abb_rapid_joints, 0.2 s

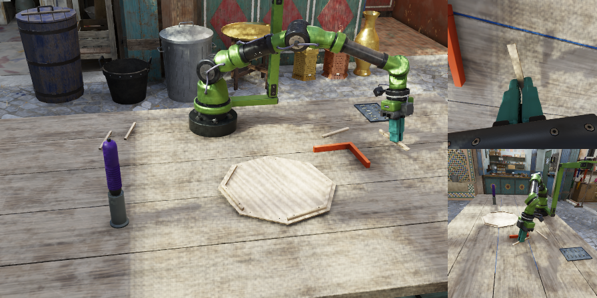R joints -56 58 21 54 -51 75 33, 282 536 826, 21 6 -98, -40 91 -3, 8. Camera 1481 -205 1527, -86 14 -50, 16 99 1
MoveAbsJ [-56.4,57.9,20.5,54.4,-51.3,75.2,33.2], vmax, fine, tool0;
g_MoveTo 8.0;

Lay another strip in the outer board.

MoveAbsJ [-57.0,59.9,21.0,49.9,-52.5,84.6,35.8], vmax, fine, tool0;
g_MoveTo 0.0;
